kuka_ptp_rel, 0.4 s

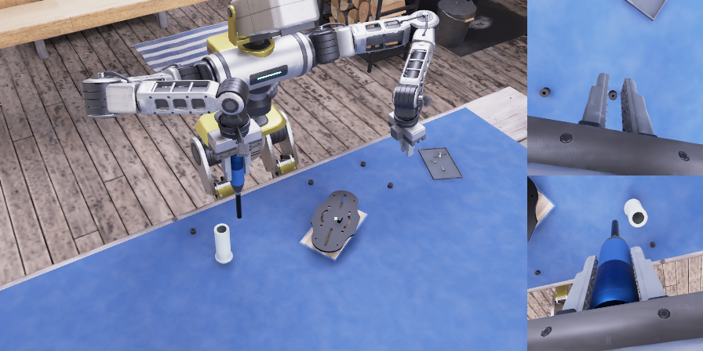R joints 133 55 -111 113 -62 95 56, 370 -230 1058, 0 1 -100, -2 -100 -1, 35. L joints 115 70 -124 125 82 -88 140, 351 338 883, 1 24 -97, 100 -5 0, 15. Torso joints 357. Base. Camera 1171 -601 1854, -65 36 -68, 48 88 0

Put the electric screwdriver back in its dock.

R: PTP_REL {A1 -2.93, A2 8.99, A3 -3.65, A4 4.83, A5 -7.40, A6 -2.00, A7 -4.05}
R: GRIP(24.6)
